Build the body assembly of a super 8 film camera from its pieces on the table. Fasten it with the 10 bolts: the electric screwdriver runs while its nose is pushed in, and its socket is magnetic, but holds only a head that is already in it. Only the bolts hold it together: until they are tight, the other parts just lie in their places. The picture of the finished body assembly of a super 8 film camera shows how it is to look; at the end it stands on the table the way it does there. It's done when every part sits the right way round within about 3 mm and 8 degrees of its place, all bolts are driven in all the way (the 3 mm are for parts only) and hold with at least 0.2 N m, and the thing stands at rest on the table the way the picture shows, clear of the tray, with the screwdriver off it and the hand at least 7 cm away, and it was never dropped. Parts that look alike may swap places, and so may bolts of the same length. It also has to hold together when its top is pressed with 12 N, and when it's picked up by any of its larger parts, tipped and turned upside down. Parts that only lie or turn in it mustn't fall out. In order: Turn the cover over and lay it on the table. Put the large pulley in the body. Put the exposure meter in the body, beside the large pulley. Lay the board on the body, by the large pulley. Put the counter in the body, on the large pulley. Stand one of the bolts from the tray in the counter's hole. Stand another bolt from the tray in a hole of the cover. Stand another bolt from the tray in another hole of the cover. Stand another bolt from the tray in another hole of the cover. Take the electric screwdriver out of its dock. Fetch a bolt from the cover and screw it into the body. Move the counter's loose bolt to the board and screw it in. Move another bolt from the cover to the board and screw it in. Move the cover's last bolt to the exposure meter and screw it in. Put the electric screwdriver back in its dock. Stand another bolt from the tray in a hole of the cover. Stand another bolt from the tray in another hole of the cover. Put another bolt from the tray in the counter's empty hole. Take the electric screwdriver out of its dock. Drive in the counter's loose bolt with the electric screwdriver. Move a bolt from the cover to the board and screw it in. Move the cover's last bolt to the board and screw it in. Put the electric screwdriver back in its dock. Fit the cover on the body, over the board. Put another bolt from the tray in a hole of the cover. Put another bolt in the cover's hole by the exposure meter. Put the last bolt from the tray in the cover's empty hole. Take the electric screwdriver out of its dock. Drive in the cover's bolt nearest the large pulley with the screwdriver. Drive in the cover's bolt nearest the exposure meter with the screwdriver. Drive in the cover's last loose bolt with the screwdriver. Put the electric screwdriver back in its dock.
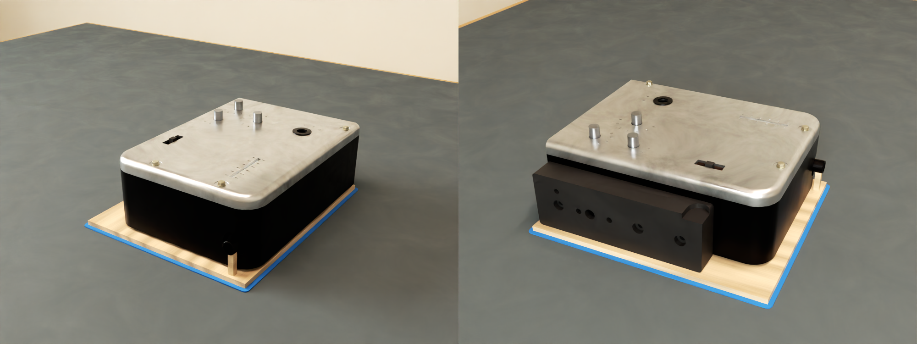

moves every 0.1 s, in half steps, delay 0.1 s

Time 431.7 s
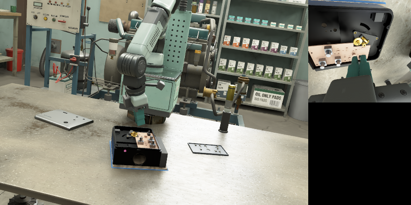C515 R499600527527592529456485588006e505487559

R454534490491488481500
R474526496494494489500
R488516497
R496510498498498499500
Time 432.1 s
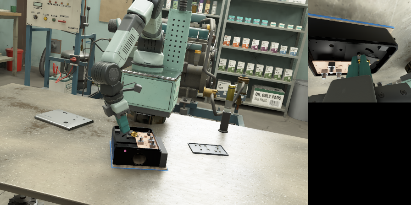C515 R490607525536590526448496585006e495493557

hold
R500500500
hold
hold
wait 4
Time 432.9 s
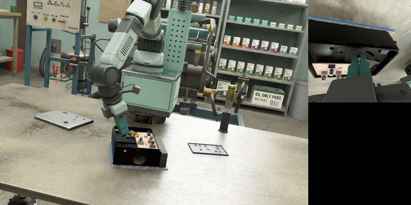C515 R490607525536590526447497585006e495493557

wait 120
R502504501
R504506502
R508506501
R508506501
R507508503
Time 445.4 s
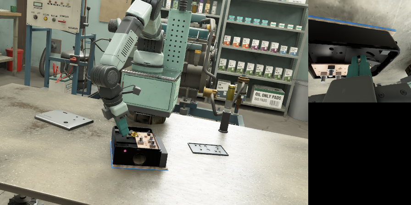C515 R491609525536590526447497585006e496494556

R506508502
R504506500
R501506498
R500506500
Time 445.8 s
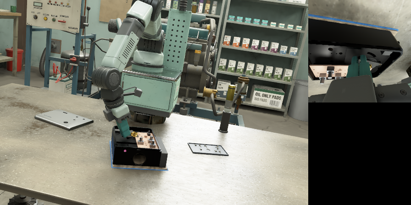C515 R492610525536590526447497585006e496495556

R499506502
R500500500
hold
hold
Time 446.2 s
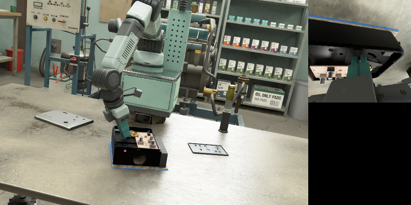C515 R492610525536590526447497585006e496495556

hold
hold
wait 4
R499500502
hold
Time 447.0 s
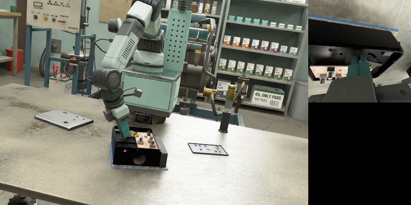C515 R492610525536590526447497585006e496495556

R499500502
R499500502
hold
hold
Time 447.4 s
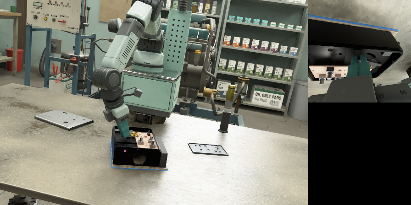C515 R492610526536590526447497585006e496494556

R501500498
hold
hold
hold
hold
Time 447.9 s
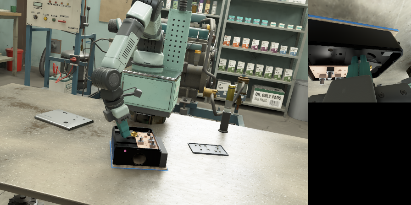C515 R492610526536590526447497585006e496495556

R499500502
hold
hold
R498502499
R498504499
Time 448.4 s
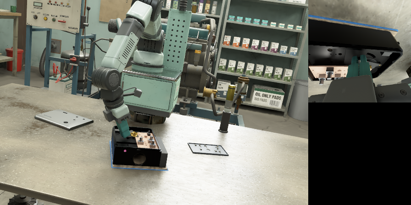C515 R492610526536590526447497585006e496495556

R500506500
hold
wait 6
R500500500500500500514
R500500500500500500504
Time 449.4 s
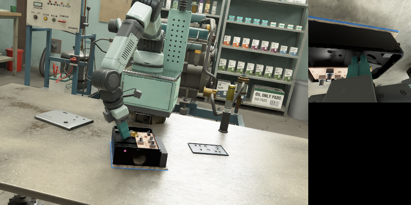C515 R492611526536590526447497585006e496495556

hold
hold
hold
hold
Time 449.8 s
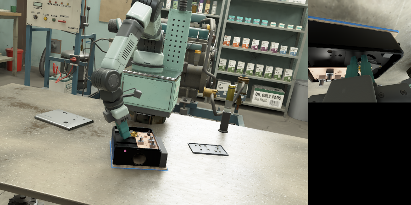C515 R492611526536590526447497585010e496495556

hold
hold
hold
hold
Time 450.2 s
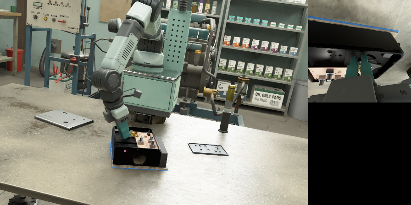C515 R492611526536590526447497585010e496495556

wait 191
R500494500
R500488500
R502476501499498502500
R507468503497494503500
R526462506494486504500
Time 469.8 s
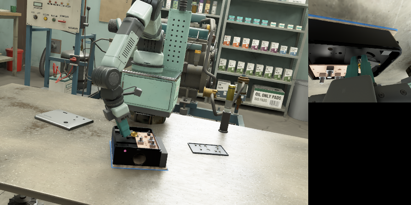C515 R492607526535590525446497584010e497491558

R545464512489476506500
R570468518483466510500
R588472524479458513500
R597478527477452514500
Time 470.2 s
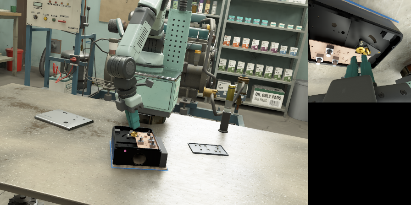C515 R504600529525594522430501572010e509479565

R598484530475452513504
R603488534474450511500
R599492539475450509500
R603498543473448508497
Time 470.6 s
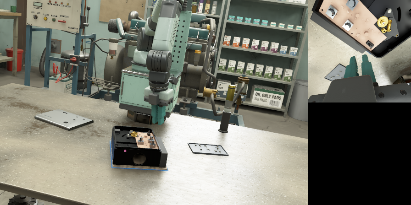C515 R528597537509599508407505536014e524469576

R600502542471452507500
R604506546470450505500
R597514547472452504500
R596526546473452502500
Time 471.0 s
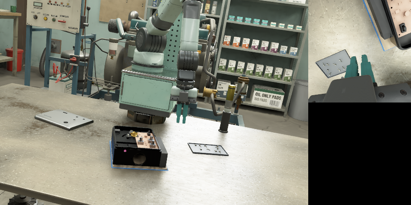C515 R547598546505599491400505504011e537466586

R586540542474456500500
R578556541477458499504
R568566539479464498500
R557564535482468497500
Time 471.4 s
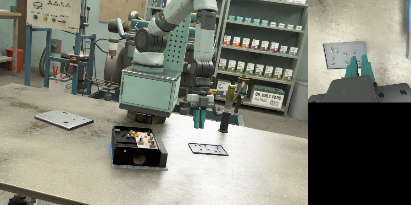C515 R567610556511596473406502467015e551474586

R546556530486474498497
R532542522490482498500
R520526515493488497500
R507510505
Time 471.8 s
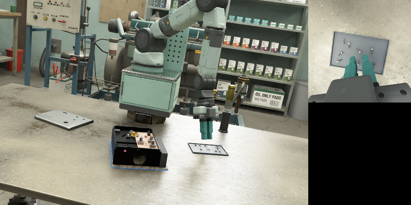C515 R574619561517593468411500454015e559483585

hold
R500500500
hold
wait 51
R500502500498500499500
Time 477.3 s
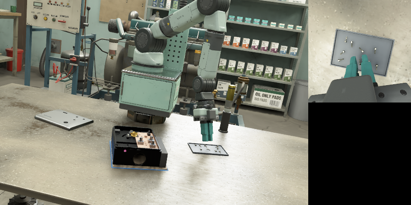C515 R575620561518593467412500453012e559484585

R500502500493498497500
R500504500484498491500
R501506503476496486500e511532483
R500508504468494482500
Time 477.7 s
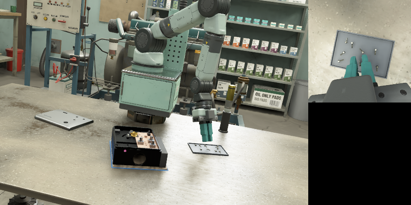C515 R575620562524588458412501452012e561487583

R501510503463492480500
R503510503467494480500
R500508504472496484500
R500506504480496490500
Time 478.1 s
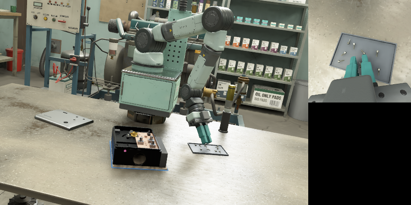C515 R575622562537571440415500448012e568502581

R499506502490498494500
R501506498
hold
hold
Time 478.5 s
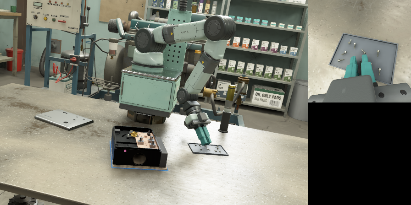C515 R575623562539567437415500447012e570507581

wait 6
R497502501
R497504501
R500506500
R503506499
R500504500
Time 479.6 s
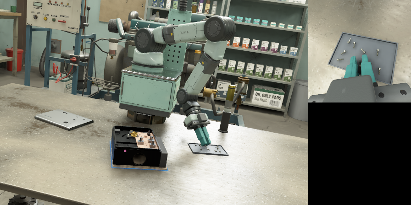C515 R575624562539567437415500447012e570508580

R500500500
R500500500
hold
hold
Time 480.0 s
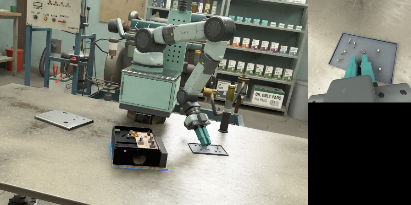C515 R575624562539567437415500447012e570507580

hold
hold
hold
hold
hold
R500500500500500500488
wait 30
R500498500
R500492500
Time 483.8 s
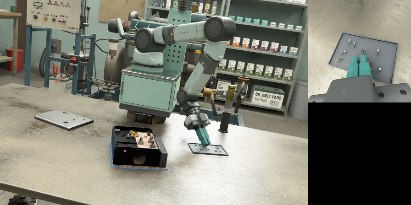C515 R575624562539567437415500447006e570507580

R496482498
R492468494501502503500
R486456488505504504500
R472446473508508508500
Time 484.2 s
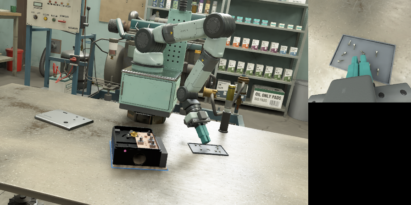C515 R573617561537569438414500448006e566499581

R455444462511512509500
R442444452514516512500
R434446446518518514500
R424446449520518515500
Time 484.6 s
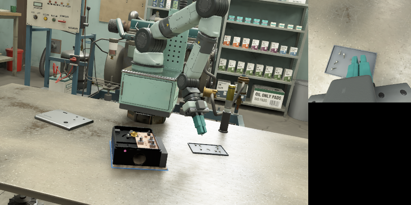C515 R563607553527576441410497456006e552479583

R419446451521520513500
R414452456521520513500
R409460458521520511500
R408472461524520510500
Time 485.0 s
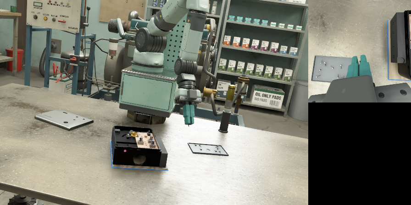C515 R545596543511586451405494469006e535464587

R404484466524522510500
R395492471526522511500
R395498476527522509500
R394500479526522506500
